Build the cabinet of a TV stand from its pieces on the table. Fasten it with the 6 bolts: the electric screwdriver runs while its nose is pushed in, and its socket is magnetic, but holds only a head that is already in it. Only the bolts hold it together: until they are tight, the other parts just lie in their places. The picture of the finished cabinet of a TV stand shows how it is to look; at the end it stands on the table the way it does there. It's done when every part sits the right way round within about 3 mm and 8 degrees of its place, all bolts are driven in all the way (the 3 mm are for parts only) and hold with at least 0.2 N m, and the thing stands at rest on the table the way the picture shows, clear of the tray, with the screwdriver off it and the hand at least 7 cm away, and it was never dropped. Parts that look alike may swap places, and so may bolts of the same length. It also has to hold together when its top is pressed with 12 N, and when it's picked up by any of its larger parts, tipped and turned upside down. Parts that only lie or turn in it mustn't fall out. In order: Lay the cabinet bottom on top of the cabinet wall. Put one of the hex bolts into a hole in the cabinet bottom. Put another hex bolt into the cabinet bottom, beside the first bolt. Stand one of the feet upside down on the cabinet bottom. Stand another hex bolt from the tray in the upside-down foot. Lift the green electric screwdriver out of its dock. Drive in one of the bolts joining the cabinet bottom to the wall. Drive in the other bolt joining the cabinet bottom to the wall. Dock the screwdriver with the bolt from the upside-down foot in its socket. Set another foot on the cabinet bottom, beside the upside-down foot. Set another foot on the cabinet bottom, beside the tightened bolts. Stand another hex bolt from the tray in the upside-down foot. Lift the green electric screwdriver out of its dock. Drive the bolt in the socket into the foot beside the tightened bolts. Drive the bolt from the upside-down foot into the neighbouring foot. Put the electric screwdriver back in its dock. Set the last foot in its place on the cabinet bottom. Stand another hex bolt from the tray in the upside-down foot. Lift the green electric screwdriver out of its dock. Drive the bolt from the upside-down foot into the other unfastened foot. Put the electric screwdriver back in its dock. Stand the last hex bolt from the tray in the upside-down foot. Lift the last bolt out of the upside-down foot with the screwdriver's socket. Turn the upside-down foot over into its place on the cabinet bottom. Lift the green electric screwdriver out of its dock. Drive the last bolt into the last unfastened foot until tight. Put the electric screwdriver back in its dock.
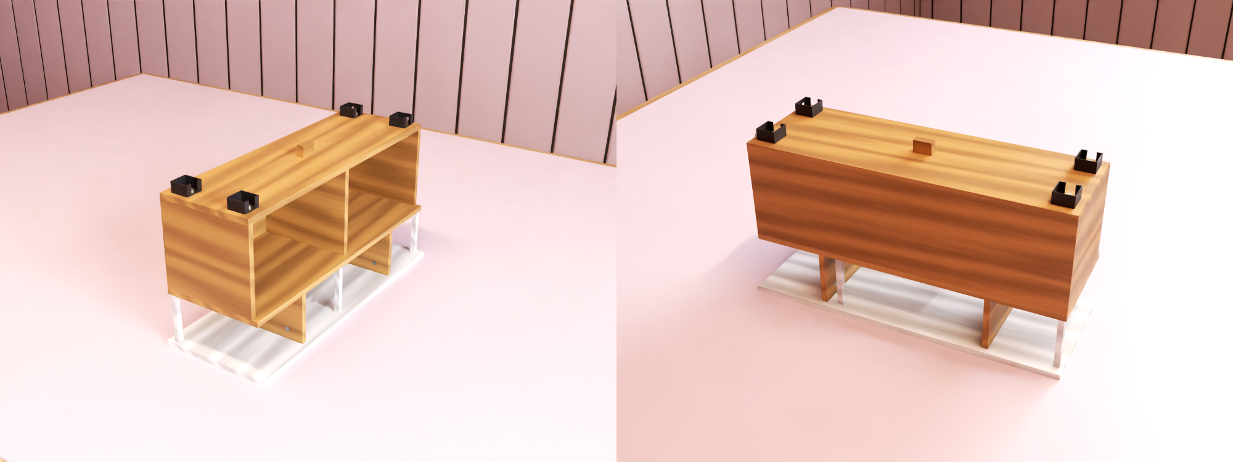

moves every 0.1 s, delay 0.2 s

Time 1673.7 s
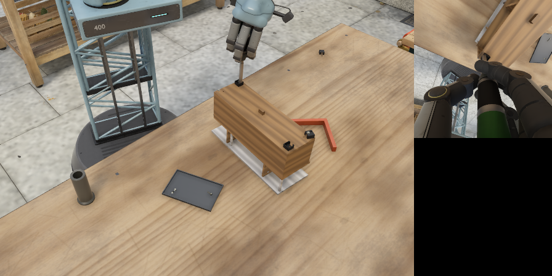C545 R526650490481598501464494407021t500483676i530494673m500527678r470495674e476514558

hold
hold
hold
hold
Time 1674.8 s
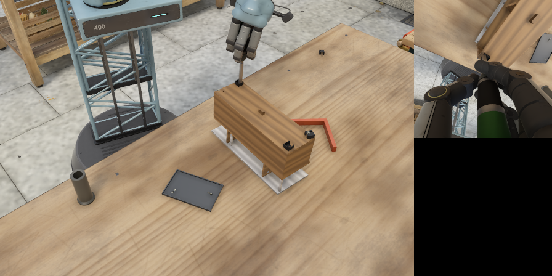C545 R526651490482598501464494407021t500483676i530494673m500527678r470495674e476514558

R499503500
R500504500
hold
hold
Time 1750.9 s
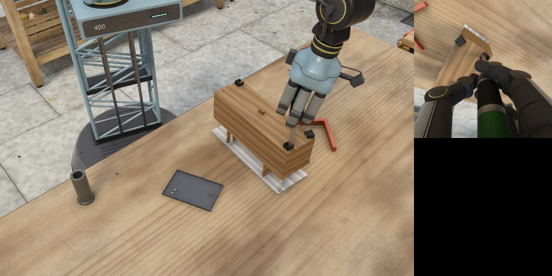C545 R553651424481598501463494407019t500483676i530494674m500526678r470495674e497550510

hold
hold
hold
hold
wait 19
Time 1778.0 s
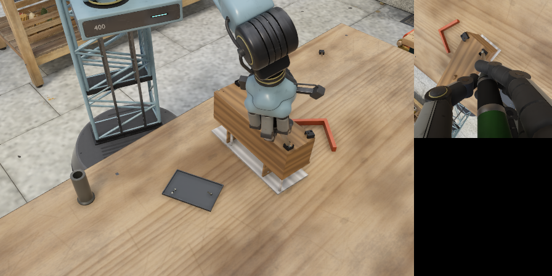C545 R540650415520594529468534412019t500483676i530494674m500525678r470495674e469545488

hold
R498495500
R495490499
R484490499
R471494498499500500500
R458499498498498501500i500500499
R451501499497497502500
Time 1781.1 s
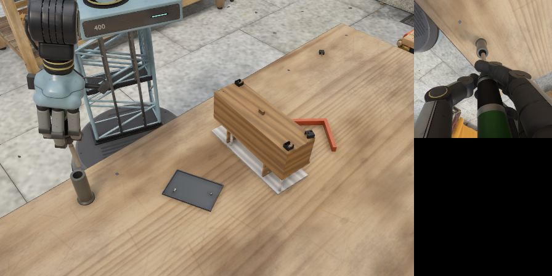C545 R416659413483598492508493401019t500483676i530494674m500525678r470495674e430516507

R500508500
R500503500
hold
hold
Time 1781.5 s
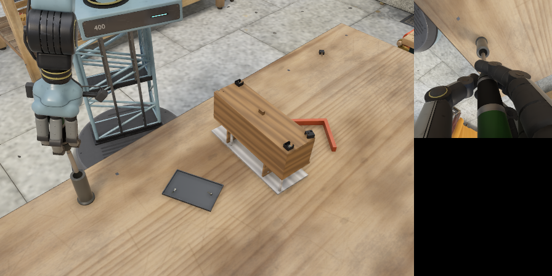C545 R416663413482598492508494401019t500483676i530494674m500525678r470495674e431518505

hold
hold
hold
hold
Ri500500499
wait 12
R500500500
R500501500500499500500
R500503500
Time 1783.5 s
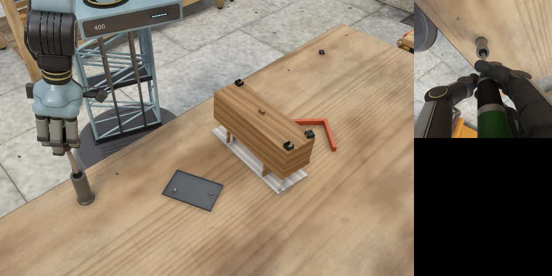C545 R416663413482598492508493401019t500483676i530494673m500525678r470495674e431518504

R500503500
R500506500
R500511500
R500519500
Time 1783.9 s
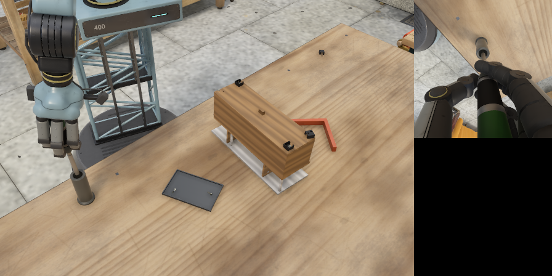C545 R416665413482598492509493401019t500483676i530494673m500525678r470495674e431518504

R499526500
R499529500i500500501
R500529500
R501525500
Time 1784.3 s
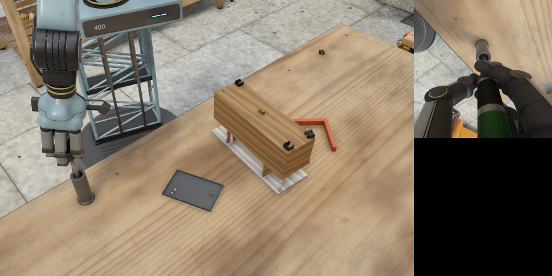C545 R415675413482598492509494401019t500483676i530494673m500525678r470495674e432523497

R500521501
R500515501
R500511501
R500505500
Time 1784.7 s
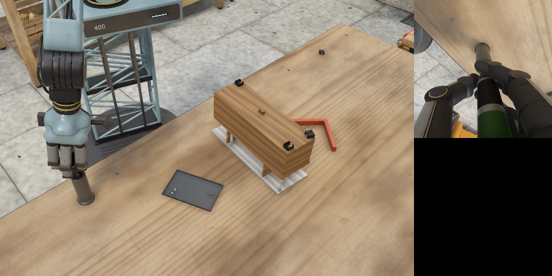C545 R415684413482598492509494401019t500483676i530494674m500525678r470495674e434527493

R500501500
hold
hold
hold
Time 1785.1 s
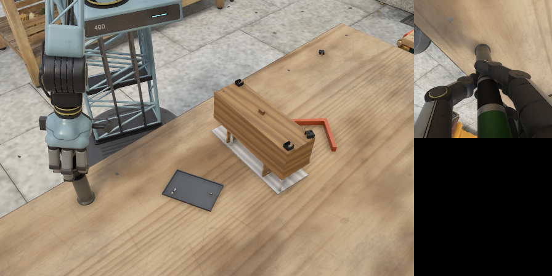C545 R415687413482598492509493401019t500483676i530494674m500525678r470495674e434528491

Ri500500499
R500500500t500512495m500481493
Rt500505498m500491497
Rt500499500i500500501m500500501
Ri500501501m500501500r500501500
Rt500499500
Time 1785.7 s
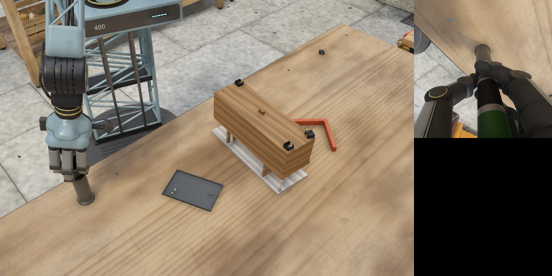C545 R415687413482598492509493401020t500483676i530494674m500526679r470495674e434529491

Rt500499500i500502500m500500499r500502500
Rt500498500i500503500m500501499r500503500
Rt500494499i500510501m500504499r500508501
Rt500494499i500515502m500504499r500514503
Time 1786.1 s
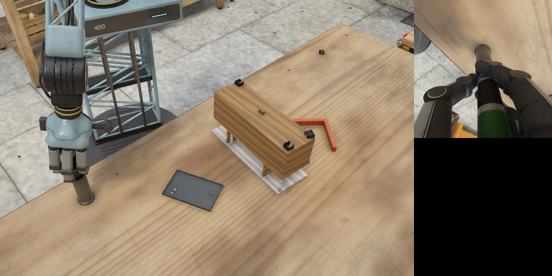C545 R416687413482598492509493401025t500481677i530496674m500529679r470496674e434528491

Ri500518502m500503499r500518503
Rt500499500i500520503m500500499r500515503
R498499500t500499500i500523503m500501500r500513502
Rt500499500i500523502m500502500r500510501
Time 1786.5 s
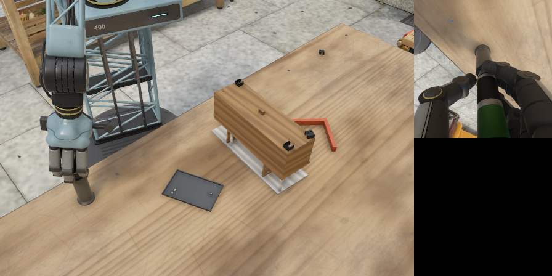C545 R416687413483598492509493401034t500475676i530512676m500532678r470513677e434528491

Ri500517501m500501501
R500501501t500497500i500502500m500502500r500506500
Rt500498500i500494500m500501500
Rt500496500i500494500m500502500r500505500
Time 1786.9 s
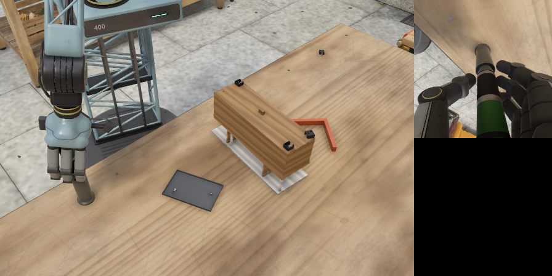C545 R415687413483598492509493401036t500474676i530533678m500534678r470523678e434528491

R500500500t500496500i500498500m500502500r500505500
R500500499t500497500m500501500r500503500
Rt500495500i500504500m500503500r500505500
Rt500494500i500506500m500505500r500506500
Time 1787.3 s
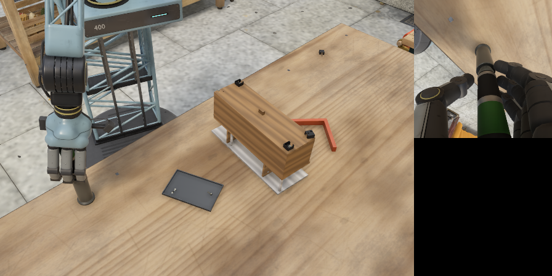C545 R415687413482598492509493401041t500471676i530528678m500535678r470528678e434528491

Rm500503500
Rm500501500r500503500
Rm500499500
Rt500498500i500501500r500501500
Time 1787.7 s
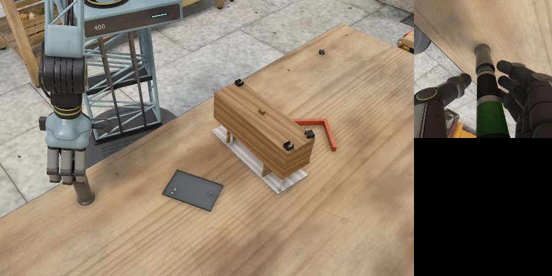C545 R415687413482598492509493401050t500465676i530534678m500538678r470533678e434528491

Rt500495500i500504500m500503500r500505500
Rt500495500i500505500m500503500
Rm500502500
Rm500499500
hold
Rt500499500
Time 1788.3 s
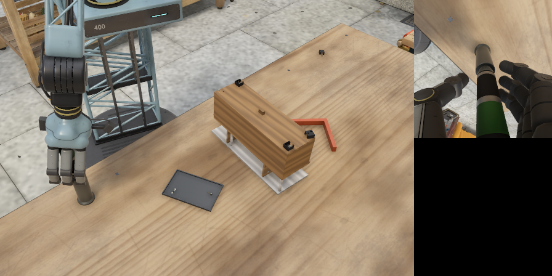C545 R415687413482598492509493401056t500461676i530538678m500540678r470538678e434528491

R500493501
R499482501
R499469501
R500460500
R500456500
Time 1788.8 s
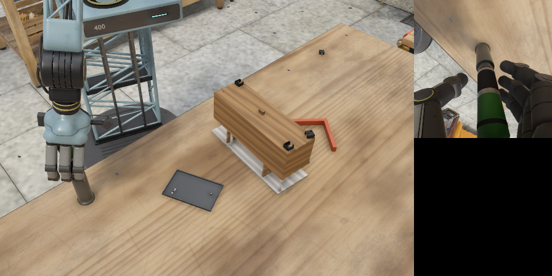C545 R415680413483598492509493401056t500460676i530538678m500539678r470538678e433525495

R500454500
R500458500
R500463499
R500472499
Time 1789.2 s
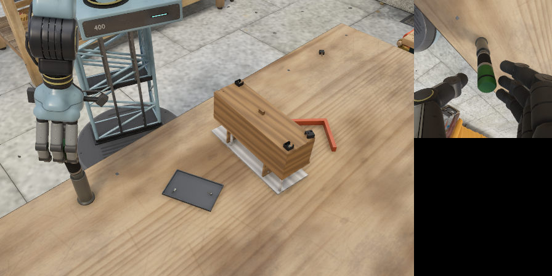C545 R415662413483598491509493401056t500460676i530538678m500539678r470538678e431517505

R500479499
R500488500
hold
hold
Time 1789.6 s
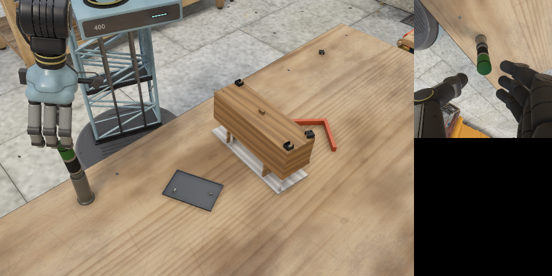C545 R415653413483598492509493401056t500460676i530538678m500539678r470538678e429514510

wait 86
Rt500499500i500501500r500501500
Rt500492503i500512502m500507502r500514503
Rt500475505i500537502m500524504r500535503
Rt500459503i500566492m500541502r500570489
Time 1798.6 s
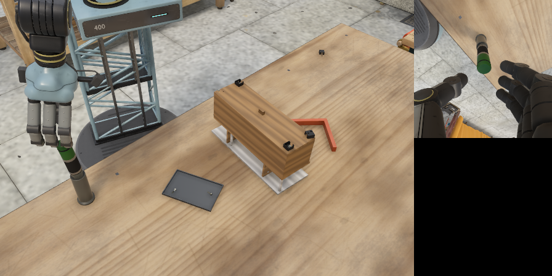C545 R415653413482598492509493401058t500458676i530541679m500540678r470541679e429514510

Rt500455498i500573477m500542499r500566482
Rt500469496i500550478m500531496r500550477
Ri500524484
Rt500491497i500509492r500512491
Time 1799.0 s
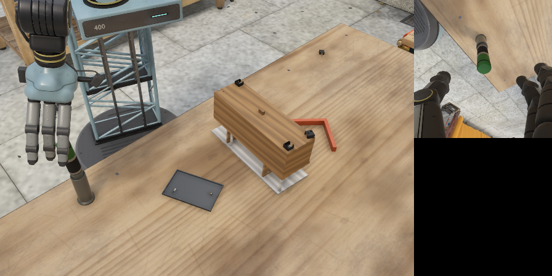C545 R415653413482598492509493401147t500415679i530615664m500585680r470612666e429514510

Rt500495498
Rr500503498
hold
Ri500501500
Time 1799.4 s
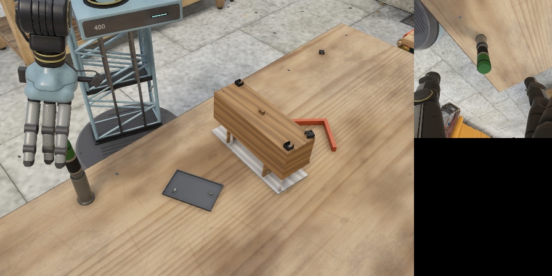C545 R415653413482598492509493401152t500408676i530624657m500591678r470625657e429514510

hold
hold
hold
hold
hold
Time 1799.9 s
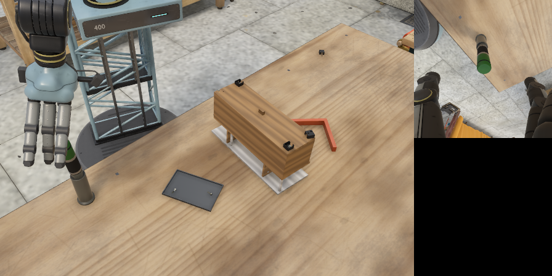C545 R415653413482598492509493401152t500407676i530625657m500591678r470625657e429514510

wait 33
R502498502t500503500m500497500
R507495507t500507500m500493500
R515493514t500509500m500490500
R525494522501498500500t500510499m500490499
R532497528501496501500t500510499m500490499
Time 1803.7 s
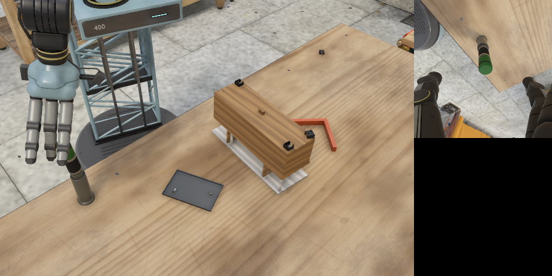C545 R417651415483598492509493401150t500412677i530625657m500585679r470625657e430513512

R536498532502494501500t500509499m500490499
R538499534503492500500t500507500m500489500
R538499534504489500500t500506500m500489500
R538500533504487500500t500506500m500489500
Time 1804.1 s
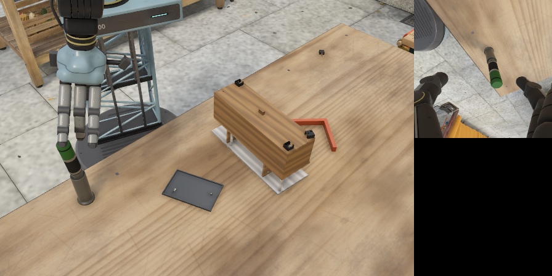C545 R432650428482598492517495402123t500424676i530625657m500571678r470625657e433509522

R538500533505484500500t500507500m500489500
R537500532505482500500t500508500m500488500
R535500530506481500500t500508500m500488500
R535501530506480500500t500509500m500488499
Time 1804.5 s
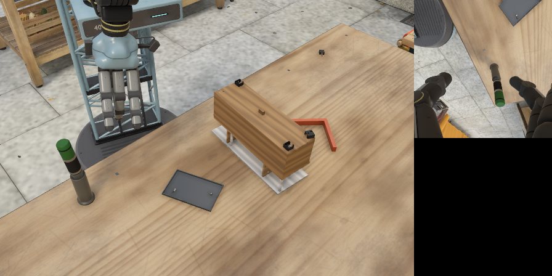C545 R448650441483598494538501408103t500431676i530625657m500558678r470625657e434506529

R533502528506478500500t500509499m500488493
R532502529506477499500t500509500m500488488
R533501528506477499500t500509500m500489485
R533500529507478499500t500510500m500490488
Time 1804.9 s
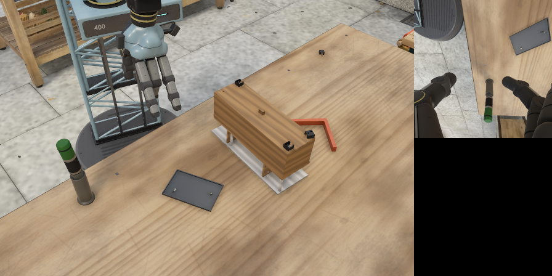C545 R462651453484599497565508424078t500441676i530625657m500541672r470625657e436505533

R533499530507478499500t500510498m500490493
R532499531506478499500t500510493m500490497
R532499531506477498500t500511488m500490499
R533499530506477498500t500511485m500495500
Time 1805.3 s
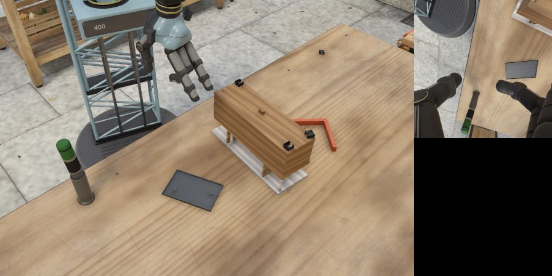C545 R476650466486599500585513450054t500452674i530625657m500529660r470625657e437504536

R533499529506477498500t500511487m500495500
R533499530505478498500t500510492
R533500530505478498500t500508497
R533501529506477498500t500506500
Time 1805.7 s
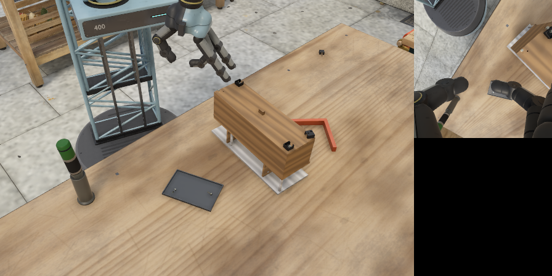C545 R489650478487599503597513481033t500466658i530625657m500522660r470625657e439504538

R533501529506477498500t500505501
R533500529505478498500t500506500
R533499530505478498500t500505500
R533500529505477497500t500501500m500499500
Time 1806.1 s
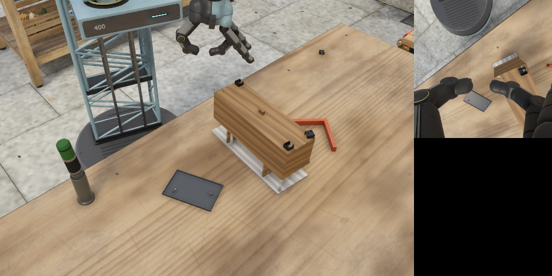C545 R503650490488599506598511515026t500472658i530625657m500521660r470625657e442505538

R534501529506477497500t500503498i500498502m500493497r500498502
R533500530505477497500t500506497i500494505m500487494r500494505
R532500530505478497500t500509496i500491508m500485493r500491508
R532500530505478497500t500501501i500502498m500505502r500502498
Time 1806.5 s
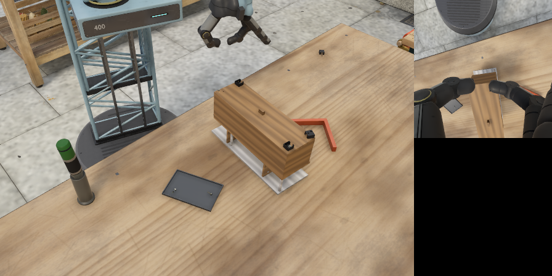C545 R517650502488599509588506547016t500476657i530623659m500516657r470623659e447506536

R532500529505477496500m500510505
R533501529505477496500
R533501529505478496500
R533501530505478496500
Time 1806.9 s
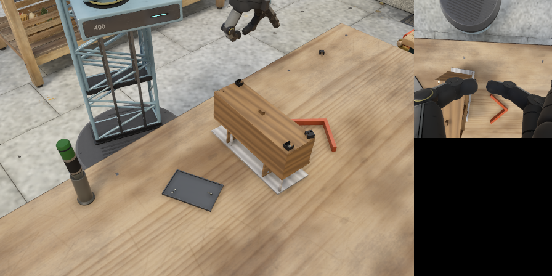C545 R531650514489599512568499573018t500478657i530624658m500519659r470624658e452509533

R533501530504477496500
R532502530504477496500
R532502529504477496500
R532502529504478495500
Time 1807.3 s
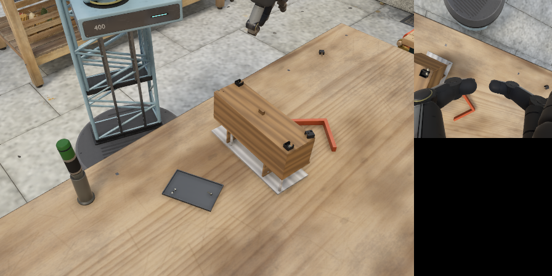C545 R544651527490598514541491591020t500477657i530625657m500520660r470625657e460513529

R532503529504478495500
R532503529504477495500e523514494
R533504529504477495500
R533505529504478495500
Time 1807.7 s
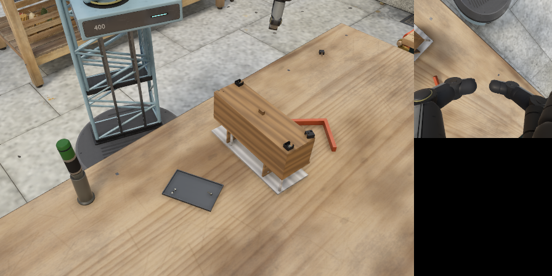C545 R558652539490598517509484598020t500477657i530625657m500520660r470625657e469519526

R533505529504478495500
R533506529504478495500
R532506529503477494500
R532506528503477494500
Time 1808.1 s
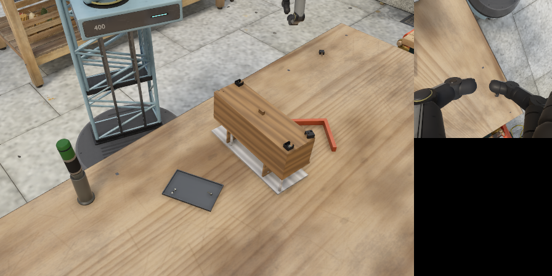C545 R570654549491598519480480596020t500477657i530625657m500520660r470625657e477525523

R533506528504478494500
R533508528504478494500
R532509528503478493500
R532510529503478493500
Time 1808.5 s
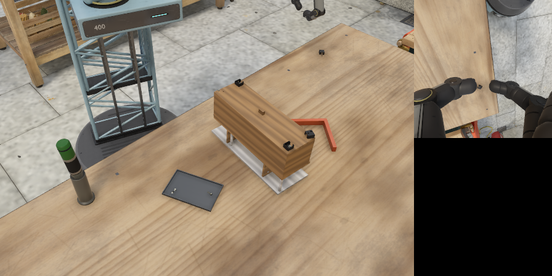C545 R584656561492597521449478583020t500477657i530625657m500520660r470625657e489534521

R531511529503478493500
R531513528503478493500
R531516527503478493500
R530520526503479493500
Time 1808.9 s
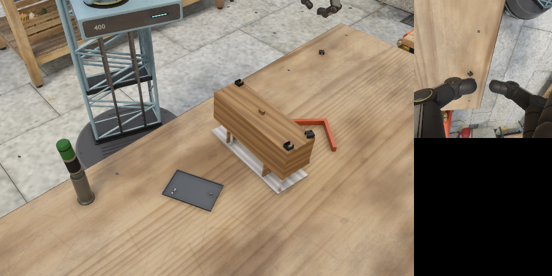C545 R599662574493597523421481558020t500477657i530625657m500520660r470625657e503548522

R530525525502480493500
R526531522502481494500
R520538519502483494500
R515544514502485494500
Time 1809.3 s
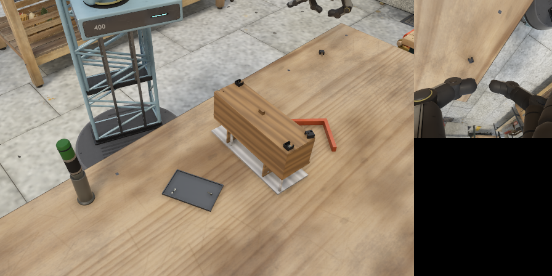C545 R611671584494597524406487531020t500477657i530625657m500520660r470625657e516563525

R510547509501488495500
R508548507501490496500
R506548505501492496500
R505543504501495497500
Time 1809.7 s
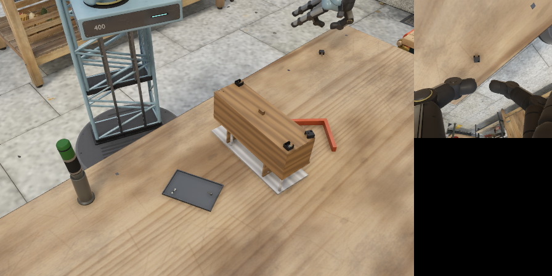C545 R616690588495597525401492512020t500477657i530625657m500520660r470625657e523578526

R503537504500497498500
R503531504
R502524503500499499500
R501515501
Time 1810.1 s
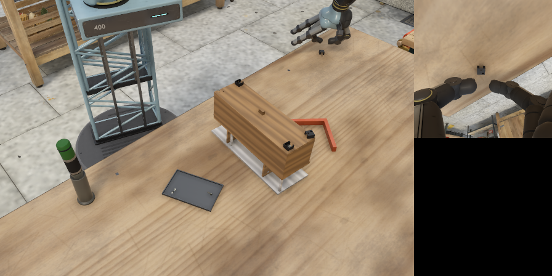C545 R618707590496597525400494506020t500477657i530625657m500520660r470625657e528588527

hold
R499501500
hold
hold
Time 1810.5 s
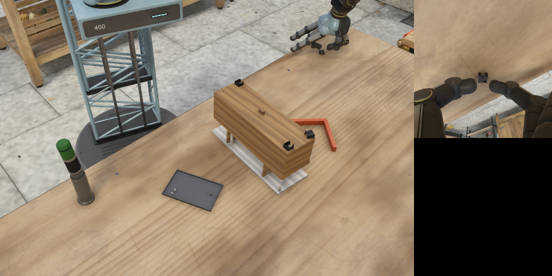C545 R618711591496597526400495505020t500477657i530625657m500520660r470625657e529591528

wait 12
R500500500
R499503501
R498506501
R498507501
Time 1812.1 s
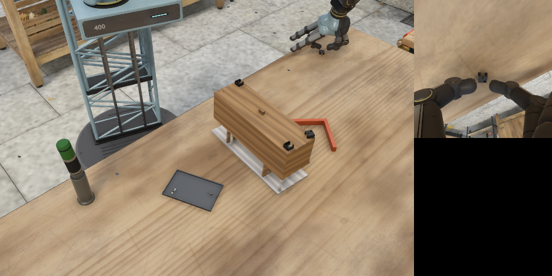C545 R618711591496597526400495505020t500477657i530625657m500520660r470625657e529591528

R499507500
R499506500
R499506501
R499505501
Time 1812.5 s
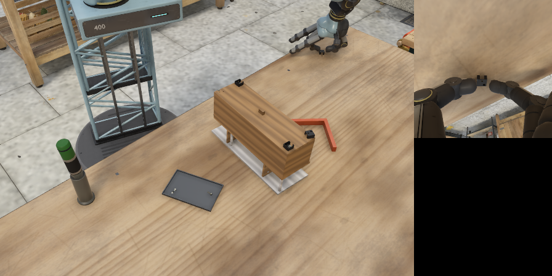C545 R618714591496597526400495505020t500477657i530625657m500520660r470625657e529592528

R499504501
R500503500
hold
R499501500t500504500m500497500
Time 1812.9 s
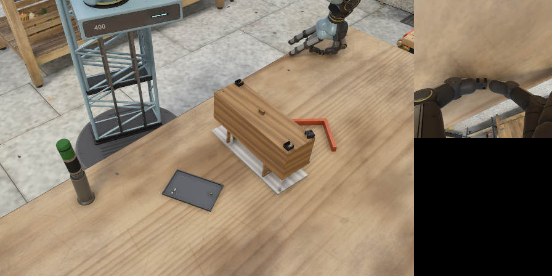C545 R618716591496597526400495505020t500477657i530625657m500520660r470625657e529594528

R499500501t500506500m500495500
hold
R500499500m500495500
Rt500499500i500499501m500498499r500499501
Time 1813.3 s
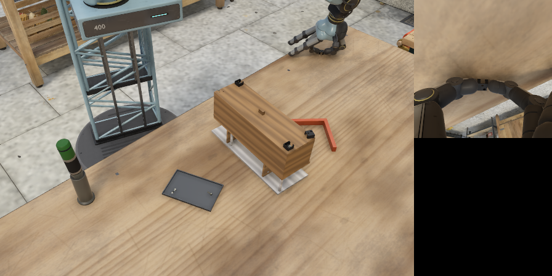C545 R618716592496597526400495505013t500481658i530625657m500518660r470625657e530594528

Rt500501498i500495504m500495497r500495504
R500500500i500493506r500493506
R500499500t500503498i500493506r500493506
R500498500i500492506m500495499r500492506
